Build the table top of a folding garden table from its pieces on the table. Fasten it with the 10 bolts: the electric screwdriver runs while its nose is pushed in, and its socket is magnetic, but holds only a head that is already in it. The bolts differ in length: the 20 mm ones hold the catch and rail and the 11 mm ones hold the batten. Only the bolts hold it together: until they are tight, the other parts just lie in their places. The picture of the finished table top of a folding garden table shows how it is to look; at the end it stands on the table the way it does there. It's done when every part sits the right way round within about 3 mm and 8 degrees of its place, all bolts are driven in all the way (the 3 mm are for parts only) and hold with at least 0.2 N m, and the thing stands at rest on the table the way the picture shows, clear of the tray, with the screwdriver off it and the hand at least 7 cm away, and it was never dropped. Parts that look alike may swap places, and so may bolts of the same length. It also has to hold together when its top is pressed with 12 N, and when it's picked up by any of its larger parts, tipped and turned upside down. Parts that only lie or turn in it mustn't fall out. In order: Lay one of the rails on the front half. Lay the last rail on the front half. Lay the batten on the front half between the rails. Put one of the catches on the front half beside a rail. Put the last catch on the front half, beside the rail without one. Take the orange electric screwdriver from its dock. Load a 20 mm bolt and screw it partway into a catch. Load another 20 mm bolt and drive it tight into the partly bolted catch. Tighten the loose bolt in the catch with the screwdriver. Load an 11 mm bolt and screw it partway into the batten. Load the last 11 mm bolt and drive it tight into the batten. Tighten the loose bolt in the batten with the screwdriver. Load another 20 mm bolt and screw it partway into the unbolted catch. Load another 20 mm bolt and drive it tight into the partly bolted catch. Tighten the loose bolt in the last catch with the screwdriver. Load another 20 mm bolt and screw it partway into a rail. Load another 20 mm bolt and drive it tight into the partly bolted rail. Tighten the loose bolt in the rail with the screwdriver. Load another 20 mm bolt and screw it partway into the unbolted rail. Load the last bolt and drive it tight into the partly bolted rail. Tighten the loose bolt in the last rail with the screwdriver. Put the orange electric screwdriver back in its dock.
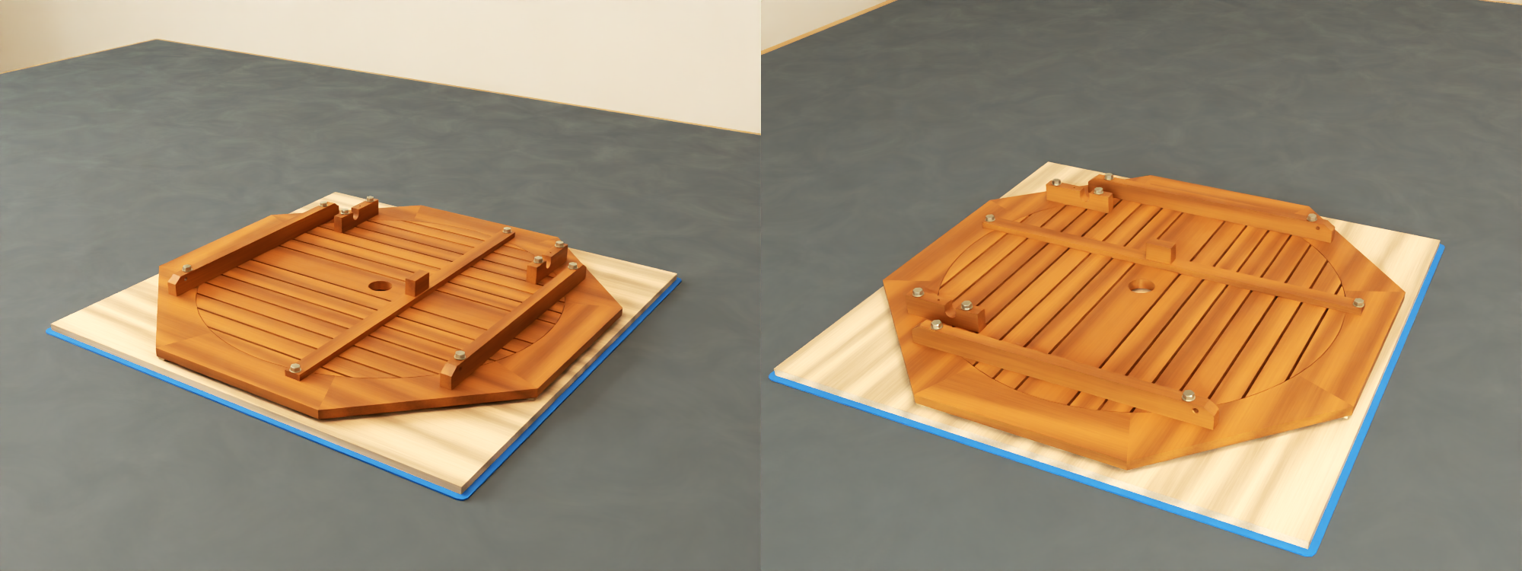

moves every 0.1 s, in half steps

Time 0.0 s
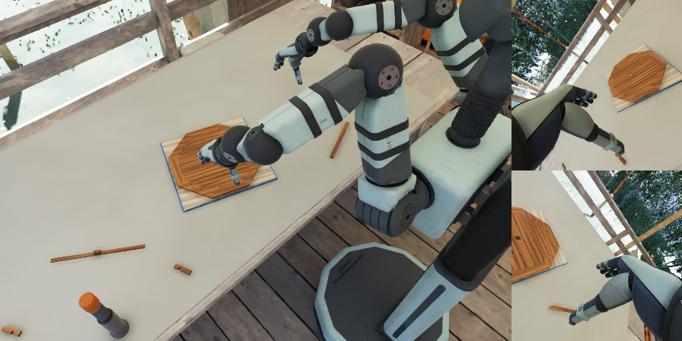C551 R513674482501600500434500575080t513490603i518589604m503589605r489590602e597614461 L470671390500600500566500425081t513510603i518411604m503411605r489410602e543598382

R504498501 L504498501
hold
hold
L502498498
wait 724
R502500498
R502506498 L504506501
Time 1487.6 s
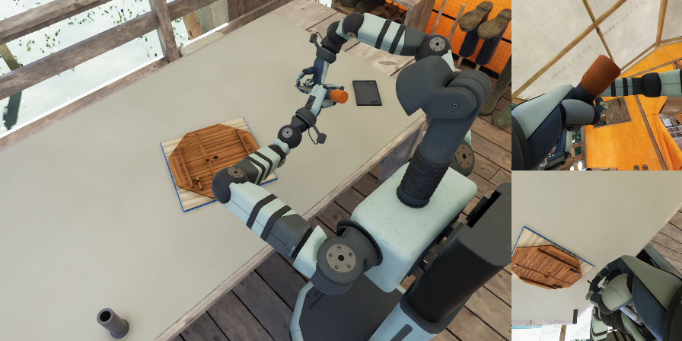C551 R521691486410526464537588471000t515533590i516544591m506537559r492535553e610650469 L551676463590513542509588453000t530447586i517469558m505470557r492471552e474677381

R503498494
Li501492490
R501496494
R501496494 Lm500491491
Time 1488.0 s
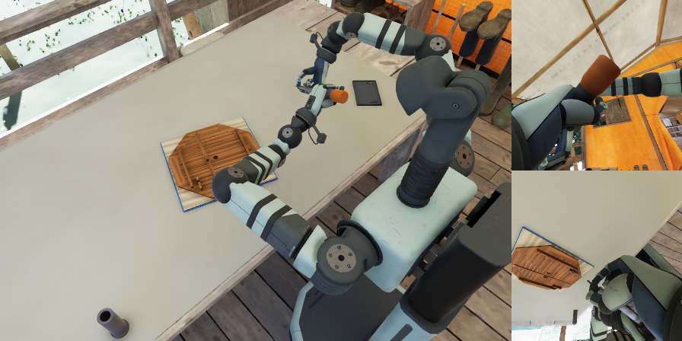C551 R521691486410526465537588471000t515533590i516544591m506537559r492535553e610650469 L551676463590513542509588453000t530447586i517469558m505470557r492471552e474677381

hold
R502498496
hold
Lr500491493
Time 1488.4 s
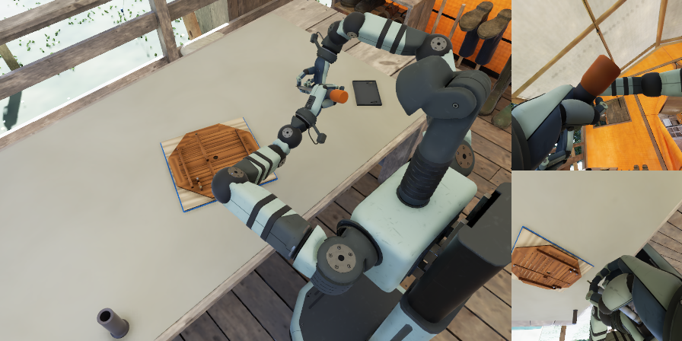C551 R522691486410526465537588471000t515533590i516544591m506537559r492535553e610650469 L551676463590513542509588453000t530447586i517469558m505470557r492471552e474677381

hold
hold
hold
R501498496
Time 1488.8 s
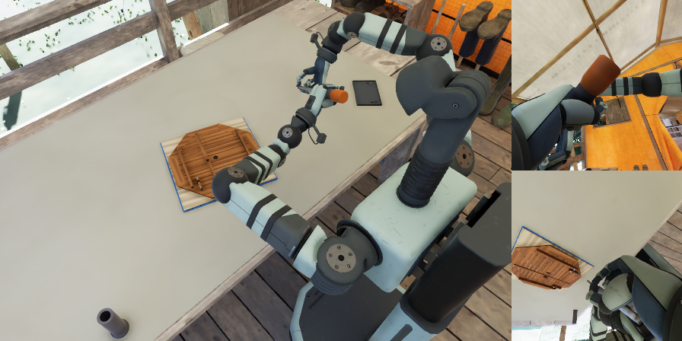C551 R522691486410526465537588471000t515533590i516544592m506537559r492535553e610650469 L551676463590513542509588453000t530447586i517469558m505470557r492472551e474677381

hold
hold
Lr499491494
Lm499491491
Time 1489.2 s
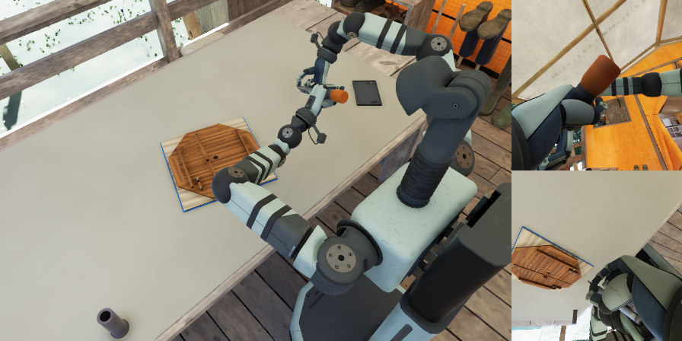C551 R522691486410526465537588471000t515533590i516544592m506537559r492535553e610650469 L551676463590513542509588453000t530447586i517469558m505470557r492472551e474677381

hold
hold
hold
hold
hold
Lm501491491
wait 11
Li501492491
hold
Lm499491492r499491493
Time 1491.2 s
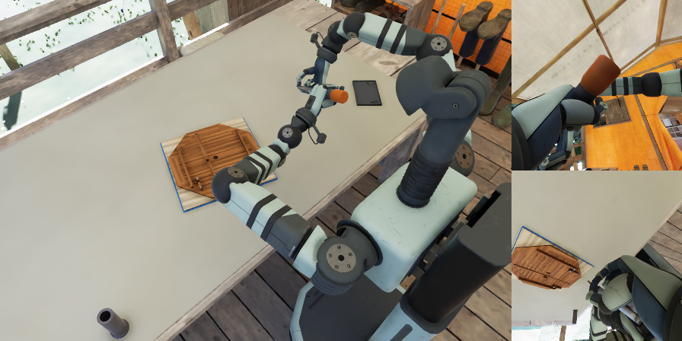C551 R522691486410526464537588471000t515533590i516544592m506537559r492535553e610650469 L551676463590513542509588453000t530447586i517469558m505470557r492471551e474677381

hold
hold
Lm500491491
hold
hold
hold
Li501492490
hold
Lm501491491
hold
hold
Ri500499499
hold
hold
hold
Lm500491491
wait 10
Ri500499500 Lr500491493
Rt500499500i500501500 Lm499491491
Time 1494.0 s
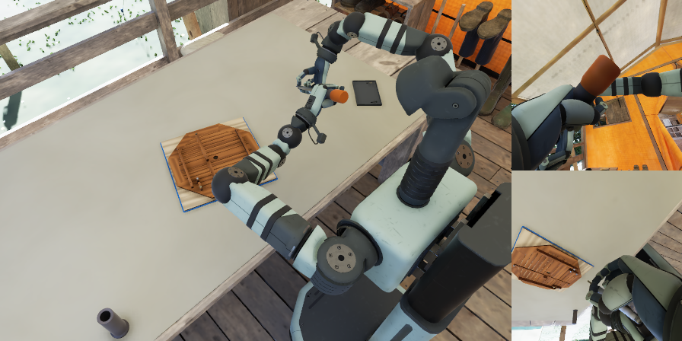C551 R522691486410526465537588471000t515533590i516544592m506537559r492535553e610650469 L551676463590513542509588453000t530447586i517469558m505470557r492471551e474677381

hold
Rt500498500i500501500
Rt500497500i499504500m500500501r500500501 Lm500491491
Rt500493500i499507500m500500502r500499502
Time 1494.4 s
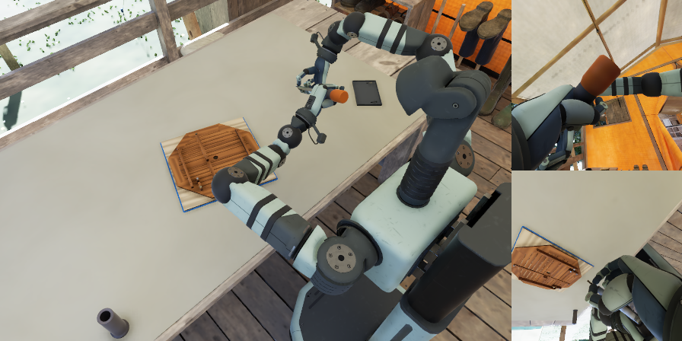C551 R522691486410526465537588471000t515531590i515547592m506537559r492535553e610650469 L551676463590513542509588453000t530447586i517469558m504470557r492472551e474677381

Rt500495500i499507500
Rm499500502r500500502
Rr500500501
Lr499491494
Rm500500501
Lm501491491
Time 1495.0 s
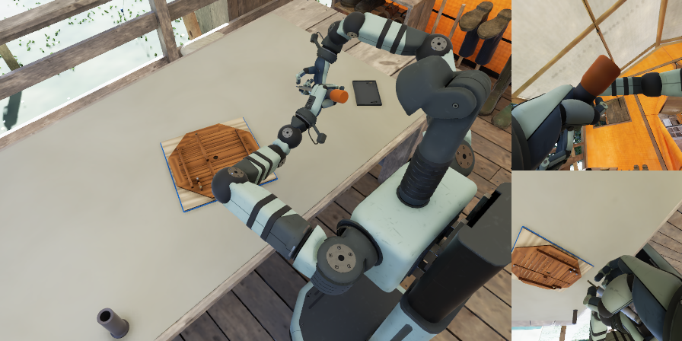C551 R522691486410526465537588471006t514526590i515553592m505537562r492534555e610650469 L551676463590513542509588453000t530447586i517469558m504470557r492471551e474677381

hold
hold
hold
Li502492490
hold
Lm500491491
hold
hold
hold
Li501492490
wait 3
Lm499491491
hold
hold
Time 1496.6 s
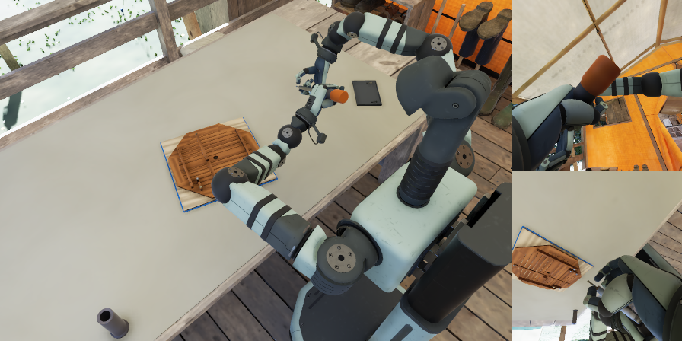C551 R522691486410526465537588471006t514526590i515553592m505537562r492534555e610650469 L551676463590513542509588453000t530447586i517469558m504470557r492471551e474677381

Li501492490
hold
hold
hold
Lm501491491
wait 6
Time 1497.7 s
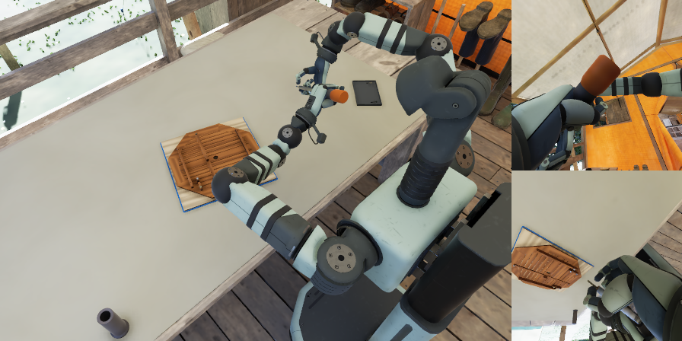C551 R522691486410526465537588471006t514526590i515553592m505537562r492534555e610650469 L551676463590513542509588453000t530447586i517469558m504470557r492471551e474677381

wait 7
Lm499491491
hold
Li500492489
hold
hold
hold
Li501492490m501491491
hold
hold
Li502492490
hold
hold
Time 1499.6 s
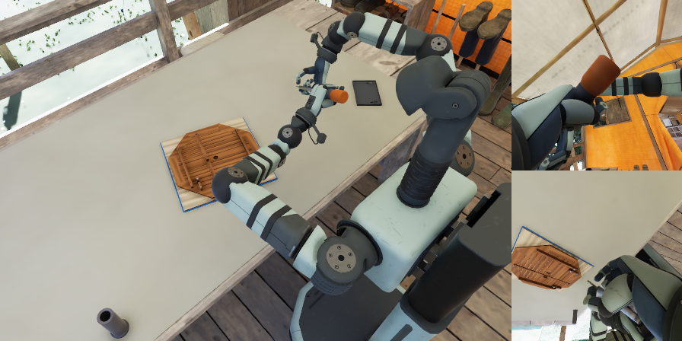C551 R522691486410526465537588471006t514526590i515553592m505537562r492534555e610650469 L551676463590513542509588453000t530447586i517469558m505470557r492471551e474677381

hold
hold
hold
hold
hold
hold
hold
Li501492490
hold
Lm500491492r500491493
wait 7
Lr499491494
hold
hold
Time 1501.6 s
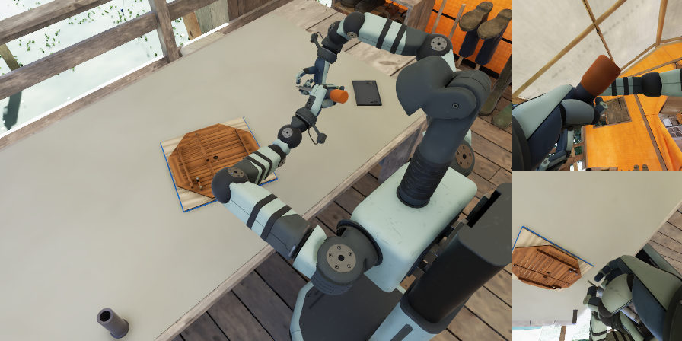C551 R522691486410526465537588471006t514526590i515553592m505537562r492534555e610650469 L551676463590513542509588453000t530447586i517469558m505470557r492471551e474677381

Lm499491491
hold
hold
hold
hold
hold
Lm501491491
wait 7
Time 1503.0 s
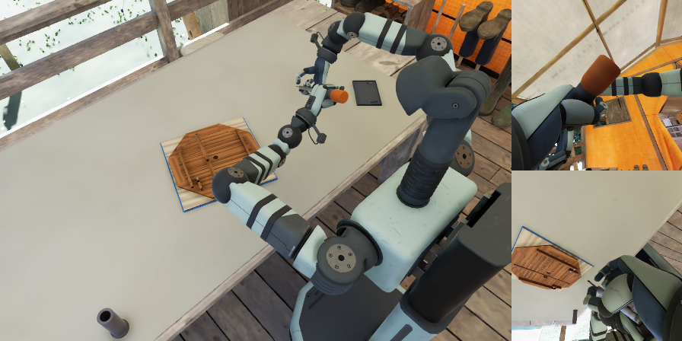C551 R522691486410526465537588471006t514526590i515553592m505537562r492534555e610650469 L551676463590513542509588453000t530447586i517469558m505470557r492471551e474677381

hold
hold
Li501492491
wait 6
Li501492490
hold
hold
Lm499491491
hold
hold
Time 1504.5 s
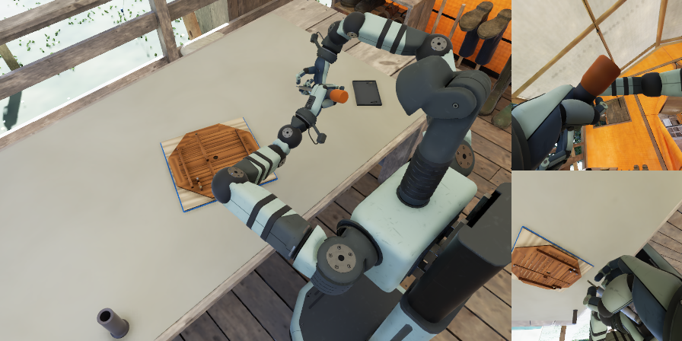C551 R522691486410526465537588471006t514526590i515553592m505537562r492534555e610650469 L551676463590513542509588453000t530447586i517469558m504470557r492471551e474677381

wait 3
Lm501491491
hold
Lr499491493
hold
L503494490
L506490483498500500500
L493492489495496495500
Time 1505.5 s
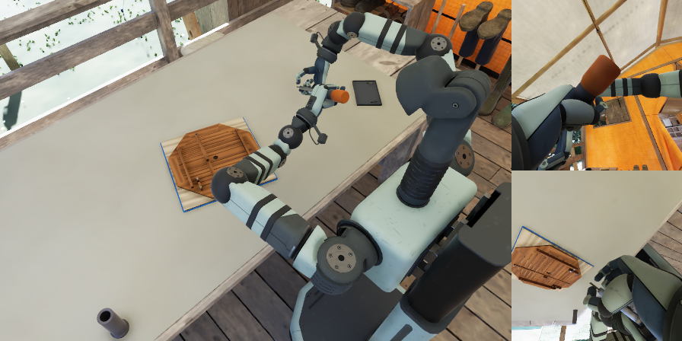C551 R522691486410526464537588471006t514526590i515553592m505537562r492534555e610650469 L552676461590513542509588453000t530447586i517469558m505470557r492472551e474676380

L473500503491494491500
L454508516486490486500
L438512526482488482500
L433512532481486477500
